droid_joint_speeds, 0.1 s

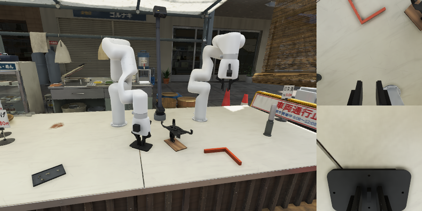R joints 45 5 -22 150 4 26 -125, 400 -188 33, 0 0 -100, 58 82 0, 21. L joints 39 -30 -25 124 -13 84 -12, 400 300 340, 0 -1 -100, -50 -87 0, 20. Camera 1206 -245 491, -94 18 -29, 18 98 2

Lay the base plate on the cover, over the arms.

[0.01, 0.00, 0.00, 0.00, -0.04, 0.00, 0.04, 1.00, 0.00, 0.00, 0.00, 0.00, 0.00, 0.00, 0.00, 0.78]
